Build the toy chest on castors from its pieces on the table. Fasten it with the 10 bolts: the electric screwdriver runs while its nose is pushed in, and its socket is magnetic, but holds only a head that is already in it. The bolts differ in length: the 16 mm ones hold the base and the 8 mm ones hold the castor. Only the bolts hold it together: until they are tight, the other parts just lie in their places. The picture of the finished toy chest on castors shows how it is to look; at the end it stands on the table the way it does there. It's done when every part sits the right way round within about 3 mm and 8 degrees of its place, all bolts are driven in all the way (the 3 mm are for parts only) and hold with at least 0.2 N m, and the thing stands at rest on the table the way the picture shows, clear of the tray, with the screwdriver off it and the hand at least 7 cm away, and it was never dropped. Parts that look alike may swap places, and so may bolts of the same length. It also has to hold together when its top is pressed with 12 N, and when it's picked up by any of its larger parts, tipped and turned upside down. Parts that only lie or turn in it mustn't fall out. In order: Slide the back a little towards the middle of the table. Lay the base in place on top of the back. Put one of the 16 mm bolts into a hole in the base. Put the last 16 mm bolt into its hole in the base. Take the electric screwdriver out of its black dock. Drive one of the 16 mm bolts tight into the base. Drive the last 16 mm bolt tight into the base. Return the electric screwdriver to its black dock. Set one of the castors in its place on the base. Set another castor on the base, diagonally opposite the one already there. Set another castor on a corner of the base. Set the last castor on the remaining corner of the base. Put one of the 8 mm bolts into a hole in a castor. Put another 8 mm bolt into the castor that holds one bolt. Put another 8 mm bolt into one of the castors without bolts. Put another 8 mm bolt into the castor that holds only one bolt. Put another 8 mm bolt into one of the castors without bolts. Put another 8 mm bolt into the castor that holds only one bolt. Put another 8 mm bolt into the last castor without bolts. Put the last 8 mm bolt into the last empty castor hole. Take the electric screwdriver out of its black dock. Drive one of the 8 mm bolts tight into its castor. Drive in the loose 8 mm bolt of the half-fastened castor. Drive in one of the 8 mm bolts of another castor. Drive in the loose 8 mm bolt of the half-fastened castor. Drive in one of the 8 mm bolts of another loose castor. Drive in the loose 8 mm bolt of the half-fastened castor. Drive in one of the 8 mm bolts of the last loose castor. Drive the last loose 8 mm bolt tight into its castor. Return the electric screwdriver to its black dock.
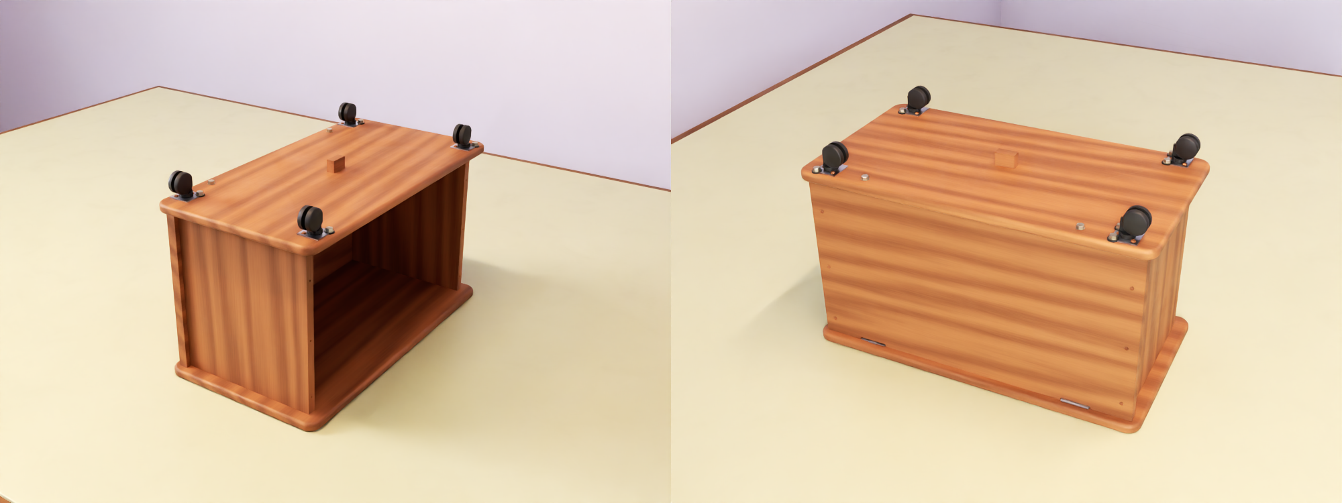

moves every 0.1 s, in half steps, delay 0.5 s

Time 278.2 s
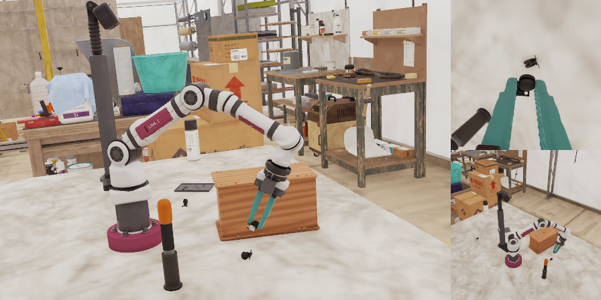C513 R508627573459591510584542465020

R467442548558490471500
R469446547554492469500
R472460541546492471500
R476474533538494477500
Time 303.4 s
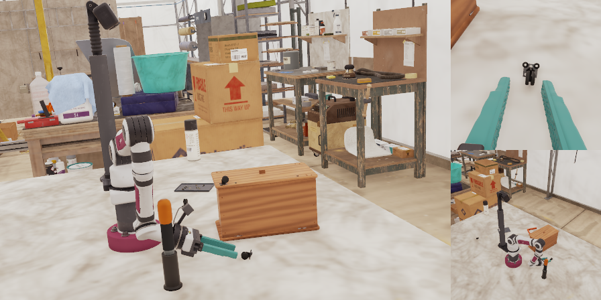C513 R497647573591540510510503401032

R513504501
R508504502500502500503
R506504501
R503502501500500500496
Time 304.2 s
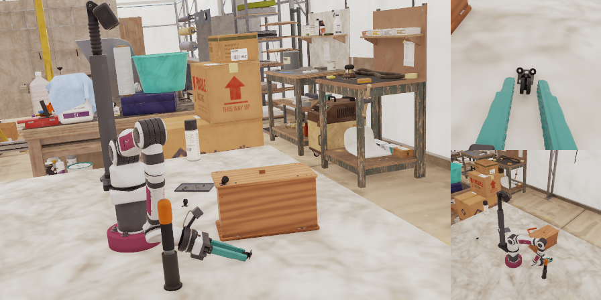C513 R503650572591540509508503400027

hold
hold
hold
hold
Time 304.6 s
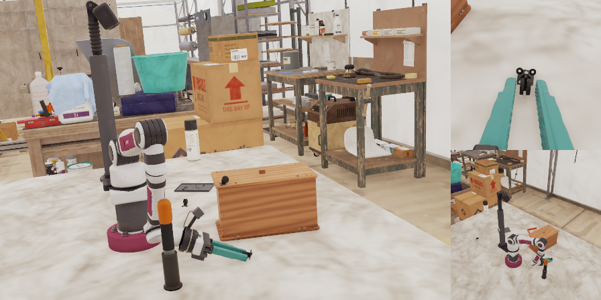C513 R503650572591540509508503400022

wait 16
R500498500
R500494500
R500484500498500501500
R500474500497498502500
R501458502492494503500
R502440506486488505500
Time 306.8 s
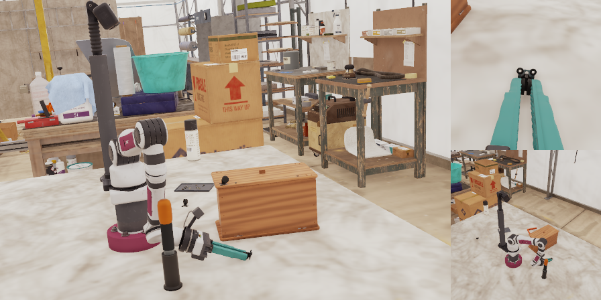C513 R503650572591540509508503400011

R505426511478480507500
R510416518471474510500
R512410525465468512500
R516410535460462512500
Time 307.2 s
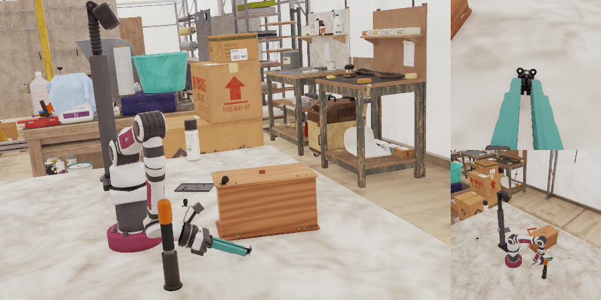C513 R503646572590542509509501400011

R525414544458456514500
R532420551456454513500
R537426559457452512500
R542432566459452511500
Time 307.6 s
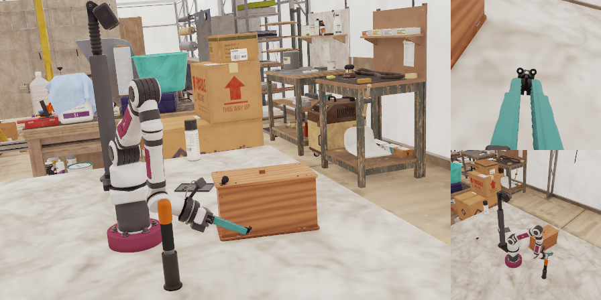C513 R504630575586550513524485404011

R544440569461450510500
R547446574461448510500
R551452576463448510500
R553460578465448509500
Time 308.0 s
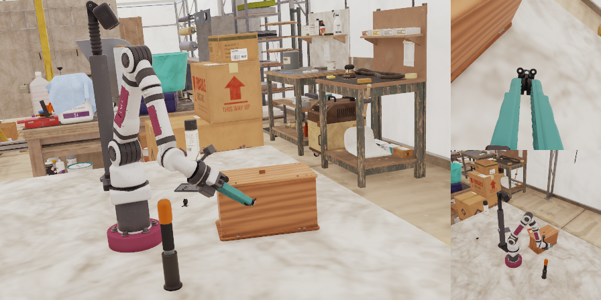C513 R509613584575564520553462424011

R551468579467446508500
R549474580467444508500
R550478577470444508500
R550482577471444507500
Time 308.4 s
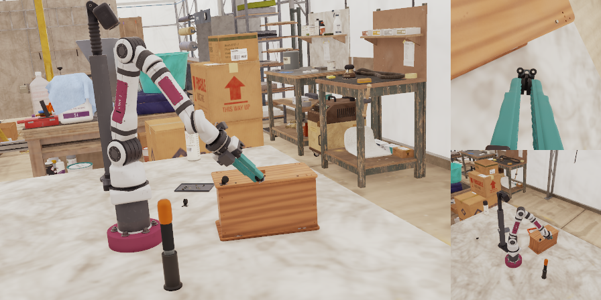C513 R519601599561576523577450461011

R551486579471442507500
R550490577471442507500
R547494574474442508500
R542498570475440510500
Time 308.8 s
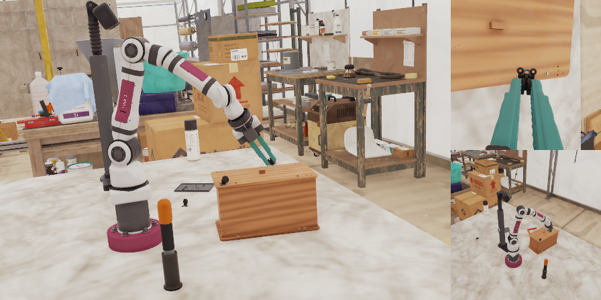C513 R529595614547585523587451505011

R539504565477440508500
R536508558477440508500
R534512550478440507500
R530514545480440509500
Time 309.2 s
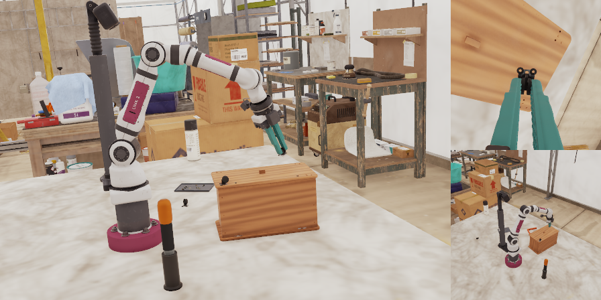C513 R538592628534592520581460544011

R524514539481440511500
R518516531481442511500
R515520522484448508500
R510524515487456509500
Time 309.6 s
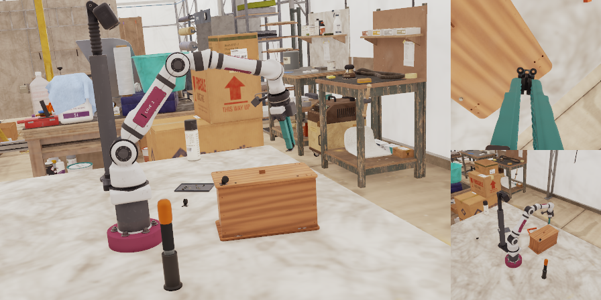C513 R547592643518597514552479583011

R507526510490466507500
R503526505493476504500
R502522499495486503500
R502518499
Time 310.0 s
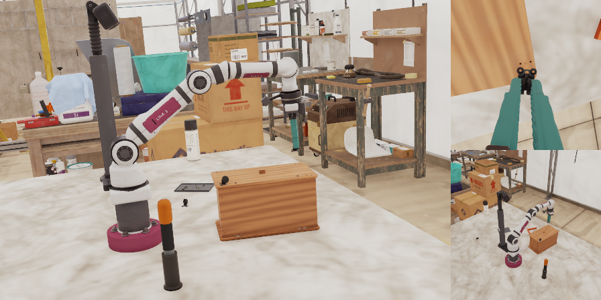C513 R551595650507600505514495599011

R502512499
R500506500
hold
hold
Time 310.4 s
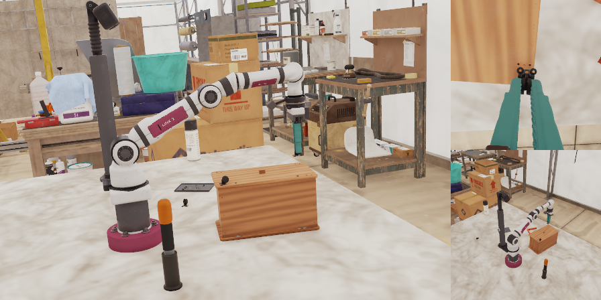C513 R552600652501600499492501600011

hold
hold
hold
hold
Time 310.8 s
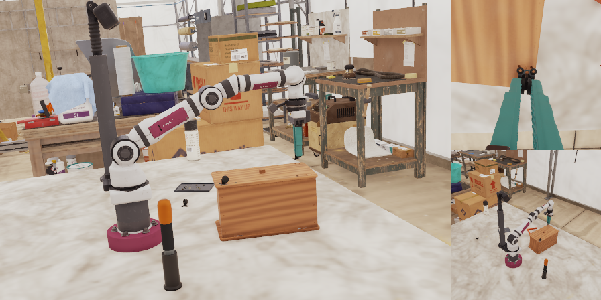C513 R552602652501600498491502600011

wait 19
R499502498502500499500
R499506498
R499508498
R502510499
R502510499502500499500
R501510497
R499508498
R500506500
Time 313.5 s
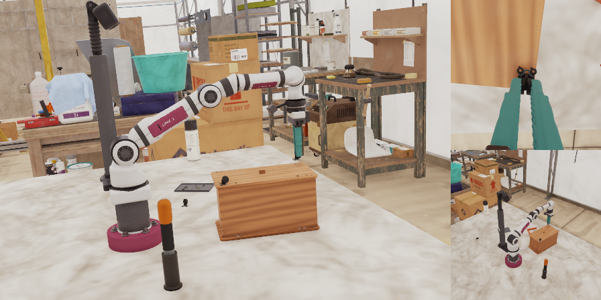C513 R552603652501600499491501600011

R500506500
R500504500
hold
hold
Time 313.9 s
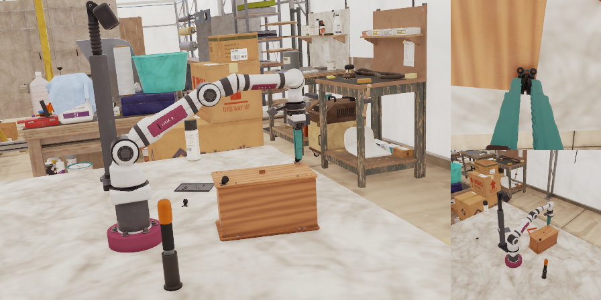C513 R552605651502600500491501600011

hold
hold
hold
hold
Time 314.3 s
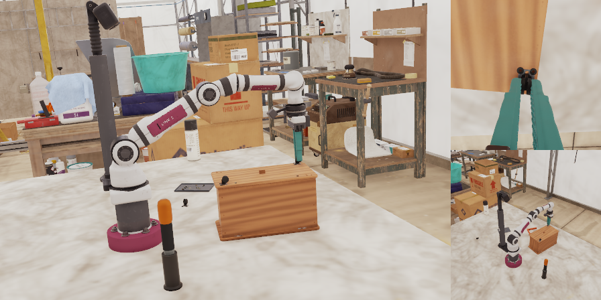C513 R552606651502600500491501600011

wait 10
R500502500
hold
hold
hold
hold
hold
hold
hold
R500500500
hold
R501498502500502500514
R501498502500502500511
hold
hold
hold
hold
hold
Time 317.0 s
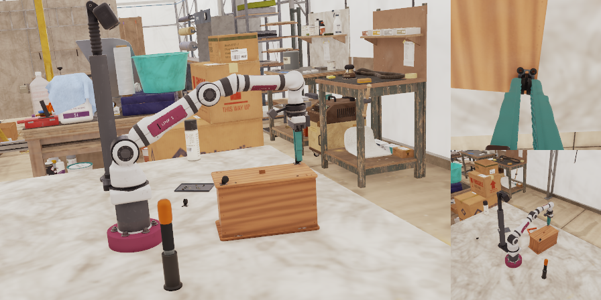C513 R552606651502600500492501600018

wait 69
R499498498
R499494498
R500486500
R501478502500500500504
R495470503
R491466504
R478468510
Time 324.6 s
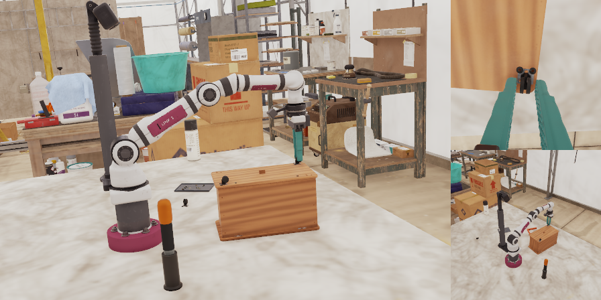C513 R552606651502600500492501600022

R465476516
R449486525500498500500
R432498531500496500504
R416506537500490500500
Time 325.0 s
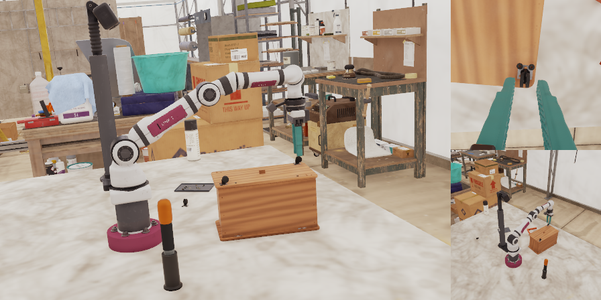C513 R552601652502600500492501600026

R407508541498484501500
R402512544499476503500
R400518545499468503503
R399522544499462503500
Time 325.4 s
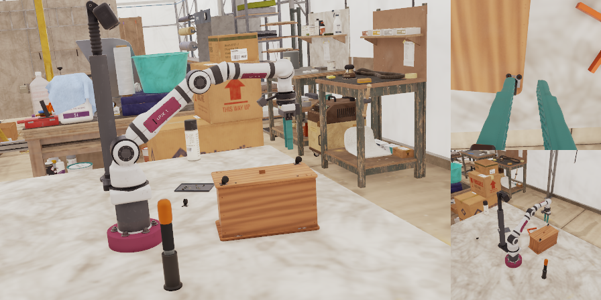C513 R544597656503600500491501600030

R399524544499460503500
R401528543499460503500
R402532544499460503500
R404536543499460503500
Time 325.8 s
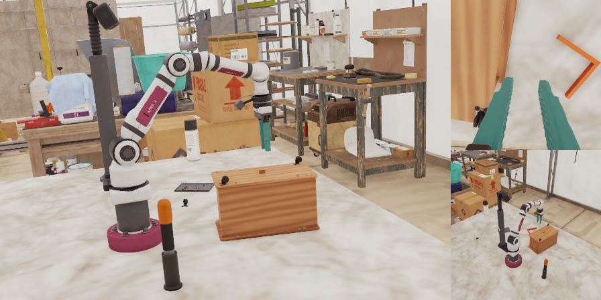C513 R527598663504600499480501598030

R405538542501462504504
R409542540499462503500
R410546541499462503500
R411550540501462502497
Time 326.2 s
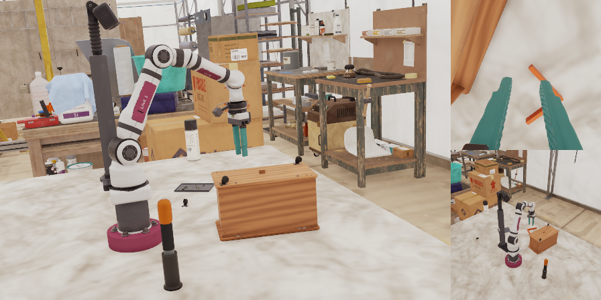C513 R506604672504600500455502589033

R413552539502464503500
R413558539502464503500
R415564538499464503500
R424568534499466503500
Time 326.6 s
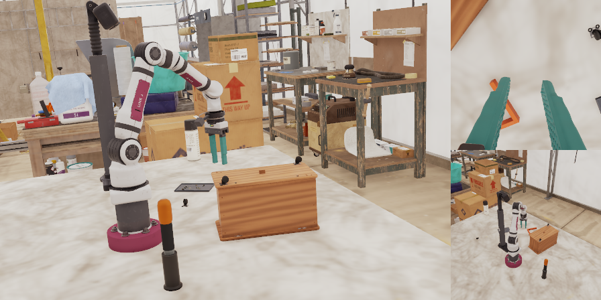C513 R484613682503600500430503571037

R436568531501468502500
R450562529501474502500
R461554521501480502500
R474540515501486502500
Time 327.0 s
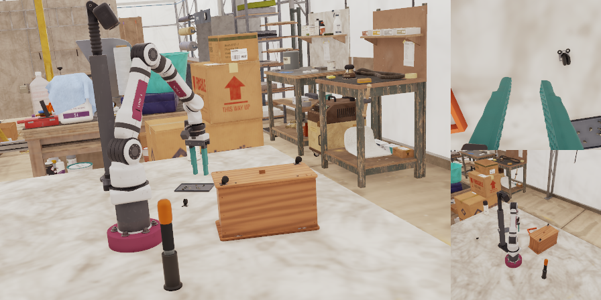C513 R469622689503600500415502553034

R487526509
R496514505
R499506503
hold
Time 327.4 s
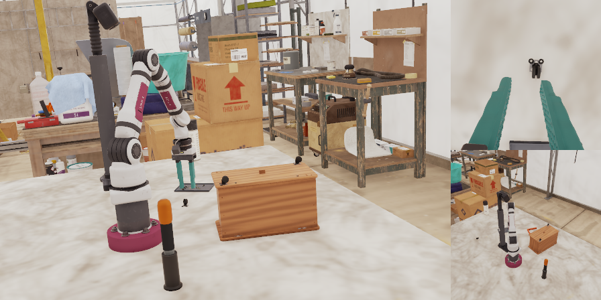C513 R454637695502600500405502532034

hold
hold
hold
hold
